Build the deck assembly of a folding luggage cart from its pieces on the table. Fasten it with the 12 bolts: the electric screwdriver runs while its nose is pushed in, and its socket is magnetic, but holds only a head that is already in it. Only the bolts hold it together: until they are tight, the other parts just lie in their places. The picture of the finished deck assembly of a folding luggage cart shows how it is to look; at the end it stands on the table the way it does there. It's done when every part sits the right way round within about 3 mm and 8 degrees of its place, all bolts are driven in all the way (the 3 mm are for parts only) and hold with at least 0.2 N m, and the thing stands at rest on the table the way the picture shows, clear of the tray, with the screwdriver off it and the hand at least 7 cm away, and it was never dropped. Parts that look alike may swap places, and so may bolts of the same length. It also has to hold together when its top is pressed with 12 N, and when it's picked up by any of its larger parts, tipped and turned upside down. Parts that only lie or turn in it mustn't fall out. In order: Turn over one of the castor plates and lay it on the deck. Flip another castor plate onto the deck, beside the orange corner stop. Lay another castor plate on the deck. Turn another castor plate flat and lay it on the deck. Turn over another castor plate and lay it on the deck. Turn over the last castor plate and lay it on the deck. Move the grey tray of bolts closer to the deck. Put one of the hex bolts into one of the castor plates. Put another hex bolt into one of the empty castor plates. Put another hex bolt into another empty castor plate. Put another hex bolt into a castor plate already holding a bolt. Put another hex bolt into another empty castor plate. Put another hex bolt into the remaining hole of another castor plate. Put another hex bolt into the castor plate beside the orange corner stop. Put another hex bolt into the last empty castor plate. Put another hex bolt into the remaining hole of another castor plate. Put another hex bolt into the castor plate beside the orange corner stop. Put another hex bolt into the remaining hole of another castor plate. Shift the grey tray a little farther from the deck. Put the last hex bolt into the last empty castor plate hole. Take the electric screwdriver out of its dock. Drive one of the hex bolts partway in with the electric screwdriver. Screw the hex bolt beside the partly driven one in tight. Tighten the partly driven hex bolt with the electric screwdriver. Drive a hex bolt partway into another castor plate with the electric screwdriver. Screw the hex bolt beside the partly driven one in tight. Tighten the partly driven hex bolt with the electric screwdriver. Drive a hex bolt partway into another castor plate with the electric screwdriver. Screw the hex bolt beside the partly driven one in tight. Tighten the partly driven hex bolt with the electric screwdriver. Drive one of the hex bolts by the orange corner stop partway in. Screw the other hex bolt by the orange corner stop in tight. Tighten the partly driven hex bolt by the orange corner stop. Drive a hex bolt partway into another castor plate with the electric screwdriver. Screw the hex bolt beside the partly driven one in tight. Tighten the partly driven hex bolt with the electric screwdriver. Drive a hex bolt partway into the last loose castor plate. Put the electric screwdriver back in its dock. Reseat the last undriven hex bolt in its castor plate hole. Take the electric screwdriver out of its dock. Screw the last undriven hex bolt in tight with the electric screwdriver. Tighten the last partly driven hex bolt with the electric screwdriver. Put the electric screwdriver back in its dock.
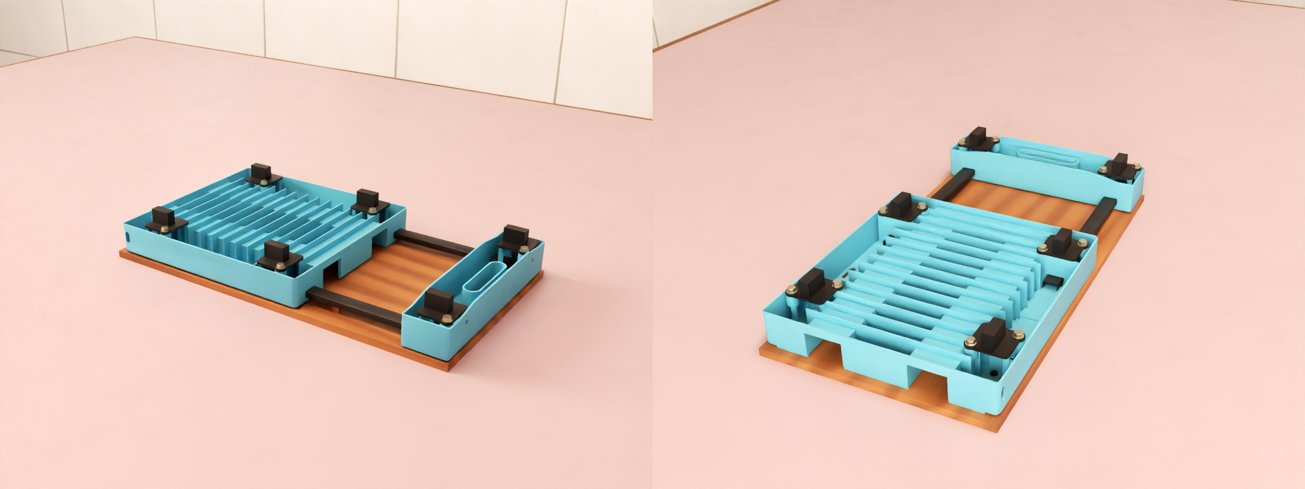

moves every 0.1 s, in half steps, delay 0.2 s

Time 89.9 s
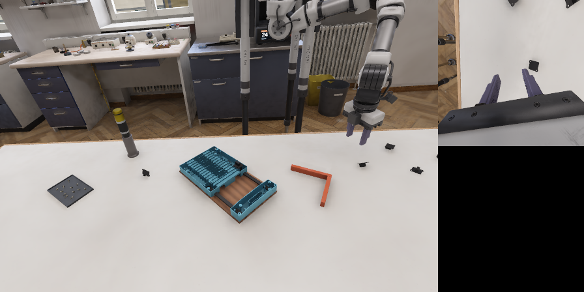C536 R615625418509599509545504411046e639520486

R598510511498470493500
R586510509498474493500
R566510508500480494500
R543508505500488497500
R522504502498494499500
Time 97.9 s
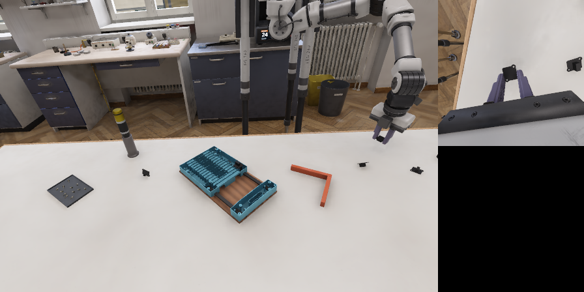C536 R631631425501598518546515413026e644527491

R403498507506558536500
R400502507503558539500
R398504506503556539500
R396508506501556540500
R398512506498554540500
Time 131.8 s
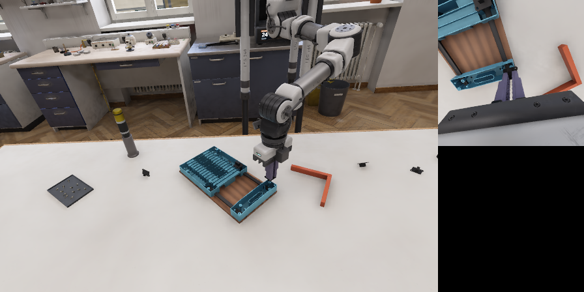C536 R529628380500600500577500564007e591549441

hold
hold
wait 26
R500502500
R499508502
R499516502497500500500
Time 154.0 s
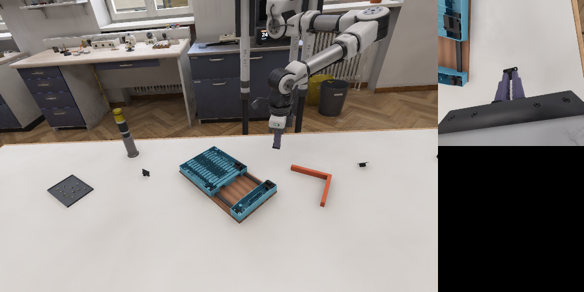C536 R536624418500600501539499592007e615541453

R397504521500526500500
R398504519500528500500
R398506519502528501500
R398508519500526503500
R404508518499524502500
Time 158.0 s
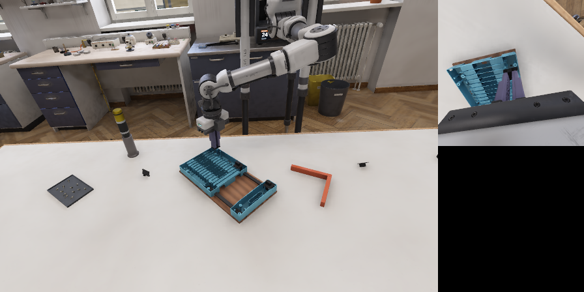C536 R486628428500600501575499566007e573547437

R500522500
R500522500499500502500
R500516500
R500508500
R500504500
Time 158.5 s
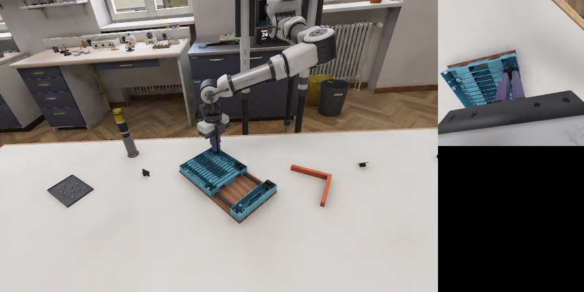C536 R486633428499600500575500566007e573549437

R500504500
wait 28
R500500500500500500515
R500500500500500500509
hold
hold
hold
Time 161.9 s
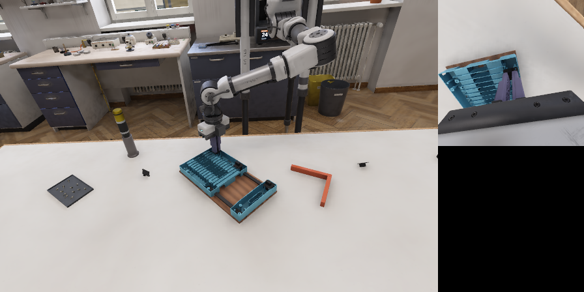C536 R486633428499600500575500566007e573549437

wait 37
R500498500
R500486500
R507474498500500500530
R525464495500498500500
R548464496500488500500
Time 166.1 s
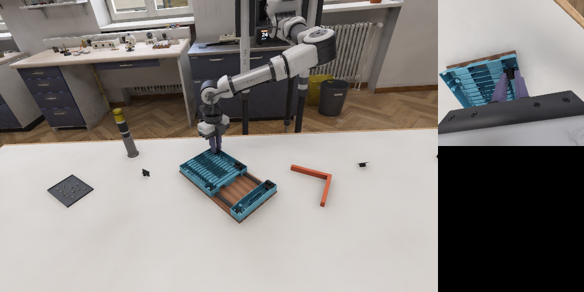C536 R486632428499600500575500566016e573548437

R573470494501466498500
R591480490501446498500
R599486491500434500500
R600490493500430500500
R600494490501430498500
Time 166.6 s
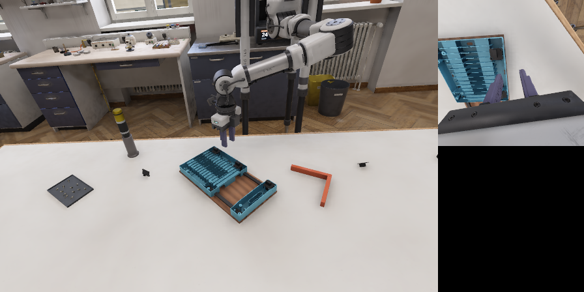C536 R503624426500600500553500585046e592542442

R601496488501432498500
R603496489500432500500
R606496489500430500500
R607498491501430498500e579498555
R607500491501432498500
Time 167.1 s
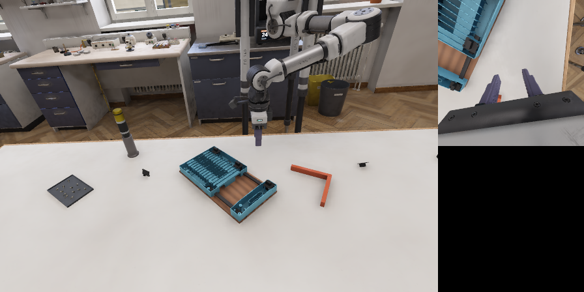C536 R530622423499600500492500600046e615538453

R604500488500434500500
R604500488500436500500
R606500489501436498500
R607500491501436498500
R606500489500436500500
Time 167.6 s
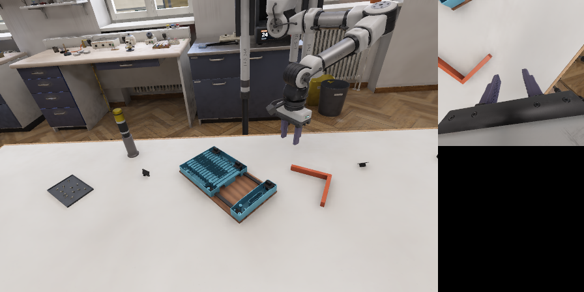C536 R558622420499600500436499576046e632537469

R606500489500438500500
R604502491500438500500
R606504489500438500500
R606504489501438498500
R607504488501440498500
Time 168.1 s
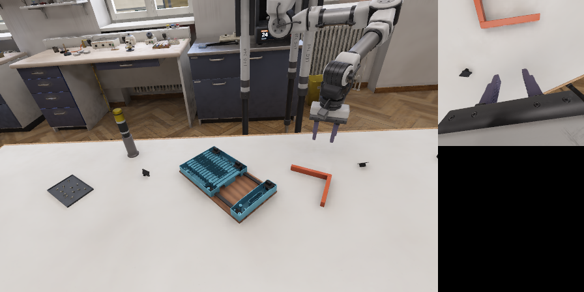C536 R586622418499600500404499528046e643536485

R605506486498440499500
R604506488498440499500
R604506488500440500500
R607504488500440500500
R607506488501440498500
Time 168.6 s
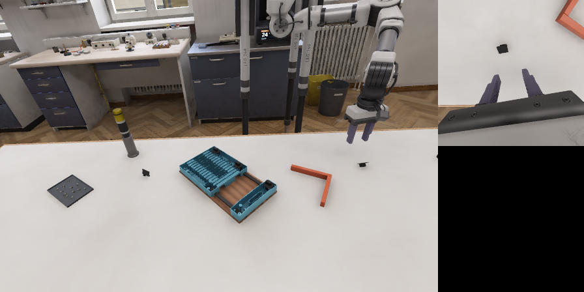C536 R614624414499600500404499472046e647537494

R607506491501440498500e505514512
R606506489500440500500
R607504488498442499500
R604504488498442499500
R603506489500442497500
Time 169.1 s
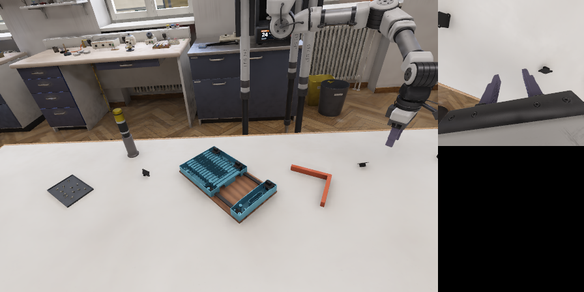C536 R643625411499600500433499426046e648540497

R603506489501442498500
R600508490500444500500
R590508492498448499500
R576508493500458497500
R555506494500470497500
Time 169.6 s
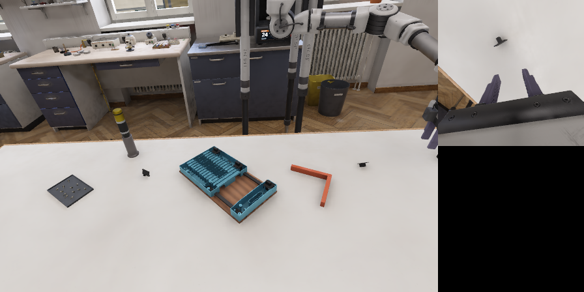C536 R670627408499600500480500402046e646545492

R535504495500482500500
R517502499500492500500
hold
hold
hold
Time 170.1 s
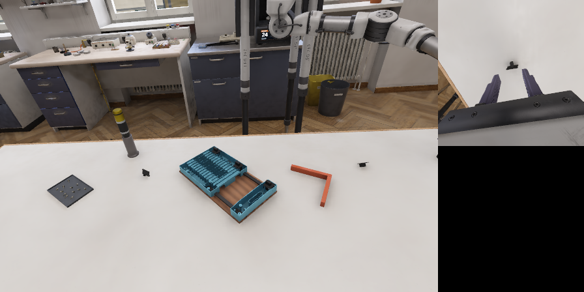C536 R681628407499600500500500400046e644548487

hold
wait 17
R500506497500502500500
R500516497500504500500
R498528496500506500500
R498536496500506500500
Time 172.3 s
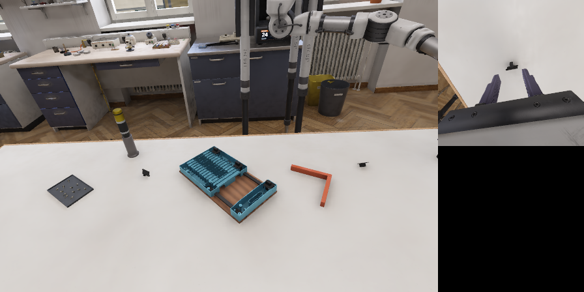C536 R680629407500600500499500400046e644549487

R500536497
R501532498
R500522500
R500514500
hold
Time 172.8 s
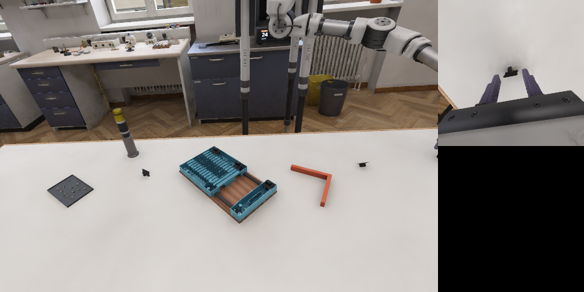C536 R680638406499600500496500400046e642554484

hold
R500500500498500499460
R500500500498500499460
R500500500500500500460
hold
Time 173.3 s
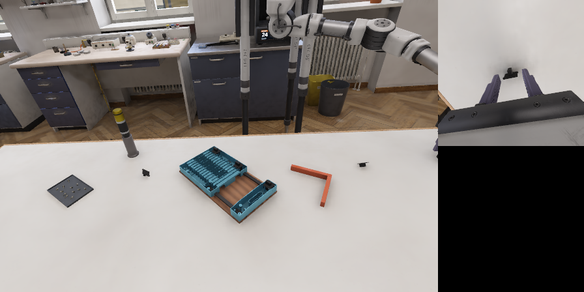C536 R680638406500600499496499400046e642554485

R500500500500500500460
R500500500500500500470
hold
R500500500
hold
hold
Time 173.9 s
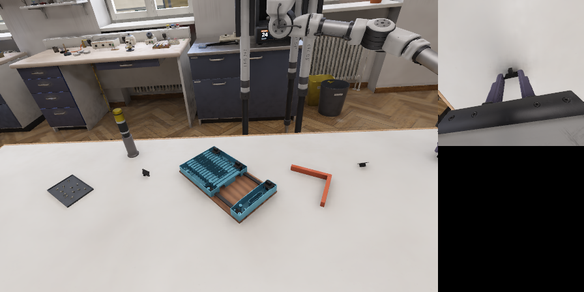C536 R680638406500600500496500400029e642554485

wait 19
R500494500
R500486500
R488476498498502499500
R467468493495506496500
R445468488489512488500
R426476482483520480500
R411484478478526476500
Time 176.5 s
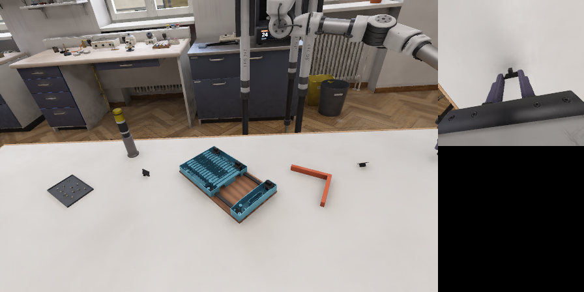C536 R676633405502600497493497400029e646548490

R404492477478530474500e511464530
R403496479481528473500
R400500476481526473500
R400502476482526472500
R400504476483526470500
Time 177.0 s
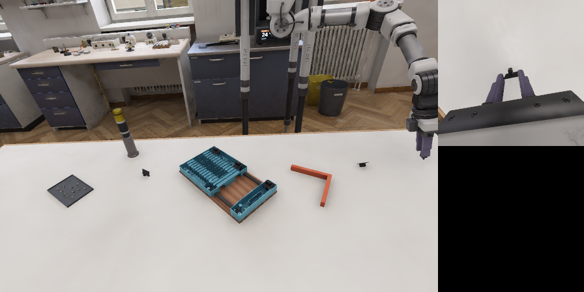C536 R652630400522594476467484407029e648538496

R401506478486524470500
R401508478487522468500
R404510477487520468500
R406510476487520468500e463524432
R409510478487518468500
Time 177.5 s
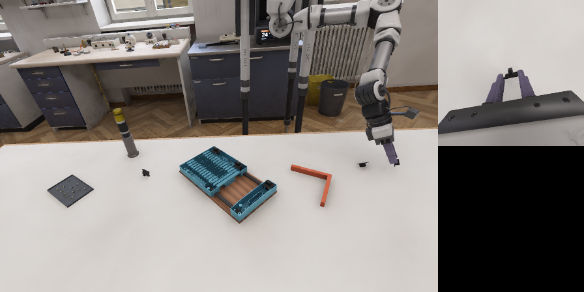C536 R626631394539581457443484419029e643539484

R415512481490516468500
R425510481492512472500e448524431
R435514484494510476500
R446512486495508481500
R459512489496506486500
